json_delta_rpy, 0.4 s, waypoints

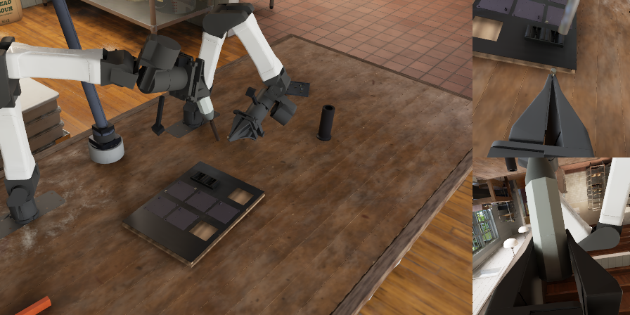R 288 104 282, -4 96 -29, -100 -5 -3, 34. L 288 225 86, 7 -87 -49, -100 -9 3, 2. Camera 1034 -653 883, -51 62 -60, 75 66 4

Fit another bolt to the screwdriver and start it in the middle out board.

{"right": {"position": {"x": 0.0, "y": 0.0, "z": 0.1}, "grip": 0.32}, "left": {"position": {"x": -2.1, "y": -33.6, "z": -0.8}, "rotation": {"roll": -4.2, "pitch": -2.4, "yaw": -4.8}, "grip": 0.00}}
